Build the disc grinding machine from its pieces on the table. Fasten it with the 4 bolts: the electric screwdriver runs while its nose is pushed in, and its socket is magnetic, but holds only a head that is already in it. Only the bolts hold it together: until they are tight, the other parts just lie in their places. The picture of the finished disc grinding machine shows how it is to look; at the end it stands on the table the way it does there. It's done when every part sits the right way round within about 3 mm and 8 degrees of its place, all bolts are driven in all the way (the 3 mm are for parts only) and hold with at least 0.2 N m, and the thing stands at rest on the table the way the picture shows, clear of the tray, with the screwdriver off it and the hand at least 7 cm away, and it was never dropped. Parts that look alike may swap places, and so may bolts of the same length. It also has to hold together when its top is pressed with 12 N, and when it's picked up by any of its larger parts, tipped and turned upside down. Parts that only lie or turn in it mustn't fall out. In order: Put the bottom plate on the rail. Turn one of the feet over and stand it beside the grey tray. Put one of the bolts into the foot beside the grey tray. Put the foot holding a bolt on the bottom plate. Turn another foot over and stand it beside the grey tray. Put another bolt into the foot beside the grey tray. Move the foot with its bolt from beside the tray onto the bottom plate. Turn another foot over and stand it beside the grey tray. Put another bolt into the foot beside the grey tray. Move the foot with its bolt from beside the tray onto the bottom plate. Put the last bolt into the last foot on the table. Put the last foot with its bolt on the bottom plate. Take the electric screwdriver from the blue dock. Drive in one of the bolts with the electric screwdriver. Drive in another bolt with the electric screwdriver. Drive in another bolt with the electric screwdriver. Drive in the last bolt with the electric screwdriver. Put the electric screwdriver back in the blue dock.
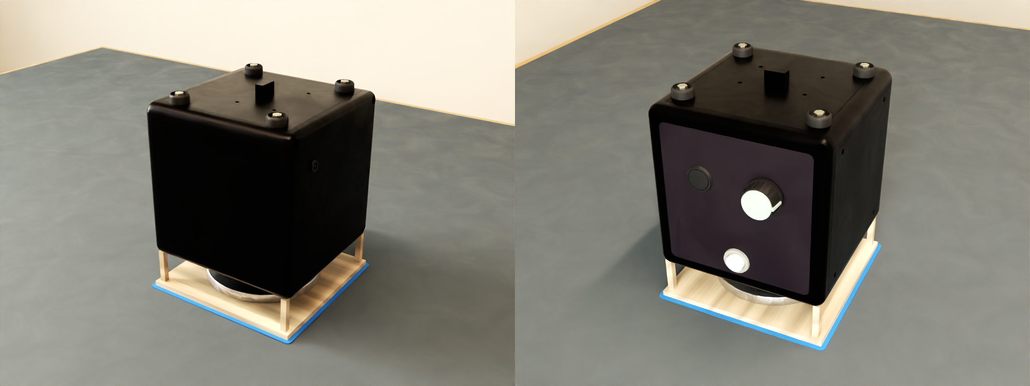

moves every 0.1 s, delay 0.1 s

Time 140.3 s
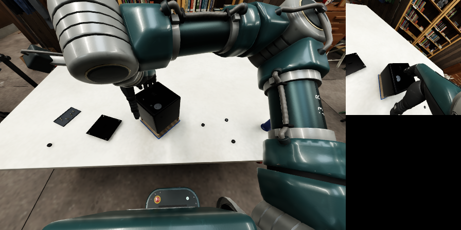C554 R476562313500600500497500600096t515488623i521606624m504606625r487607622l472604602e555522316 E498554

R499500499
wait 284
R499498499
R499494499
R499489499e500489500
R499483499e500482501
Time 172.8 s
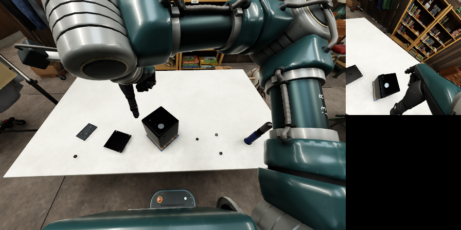C554 R476560313500600500497500600071t515488623i516605624m506544575r490540566l478539560e555521316 E498554

Rt500512501i500488500
Rt500510498i500487492
Rt500511491i500487486
Rt500512484i501488484
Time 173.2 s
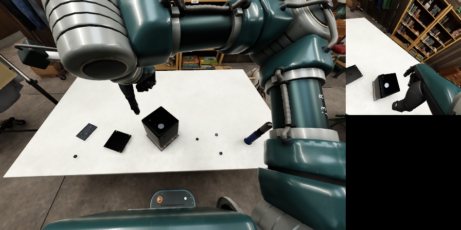C554 R476560313500600500497500600049t515502624i515589624m506544575r490540566l478539560e555521316 E498554

Rt500510484i501490489
Rt501509489i502490495
Rt501511496i501491499
Ri501495500
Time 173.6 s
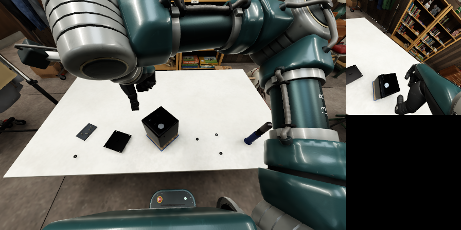C554 R476560313500600500497500600027t516516608i516574608m506544575r490540566l478539560e555521316 E498554

Rt500504500i500496500
hold
Ri500498500
Rt501502500
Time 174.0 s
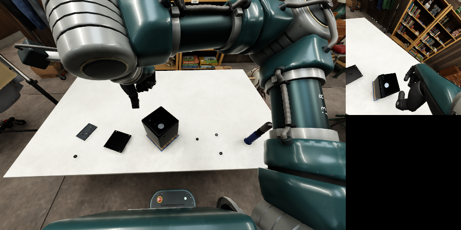C554 R476560313500600500497500600017t516524607i517568608m506544575r490540566l478539560e555521316 E498554

Rt501503500
Rt500500499i500498500l500500499
Rt500502499i501496499m500500498r500501498l500501498
Rt500504498i501494498m500500497r500500497l501500497
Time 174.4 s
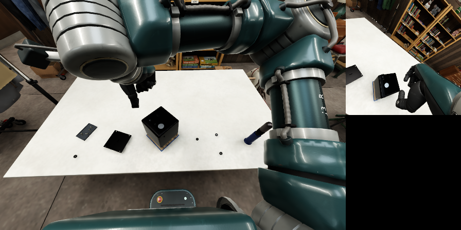C554 R476560313500600500497500600014t517526607i517567608m506544574r490540566l478539560e555521316 E498554

Rt501506499m500500497r500500497l501501497
Rt500501501i499503501m500500502r500500501l501500501
Rm500500502r500500502l500500502
Rl500500502
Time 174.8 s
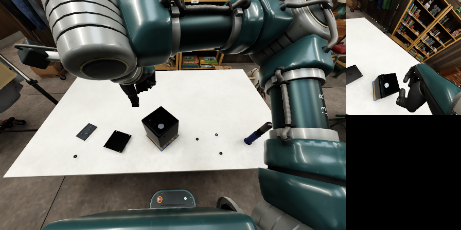C554 R476560313500600500497500600009t517529606i518564607m506543573r490540564l479539558e555521316 E498554

Rm500500501l500500501
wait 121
B501503502
B502510505
B505520510
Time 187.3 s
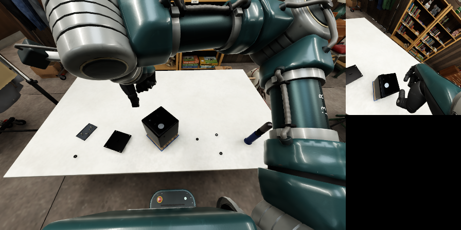C554 R476560313500600500497500600012t517528607i517567608m506543574r490540566l479539560e554521316 E498554

B507529515
B509538519
B510546523
B511553526
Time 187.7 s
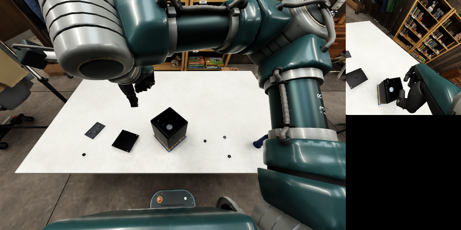C554 R475560314500600500497500600012t517528607i517567608m506543574r490540566l479539560e553521316 E498554

B512557529
B513561531
B514564533
B514566533
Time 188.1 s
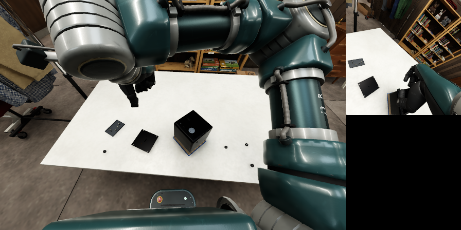C554 R476560313500600500497500600012t517528607i517567608m506543574r490540566l479539560e554521316 E498554

B514566533
B513564532
B513561531
B512556529
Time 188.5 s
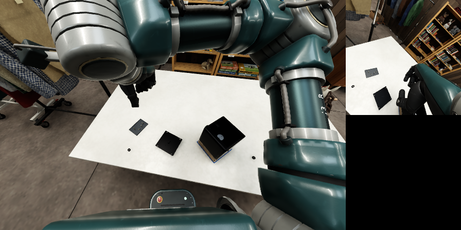C554 R476560313500600500497500600012t517528607i517567608m506543574r490540566l479539560e555521315 E498554

B511551526
B510544523
B508537519
B507528514
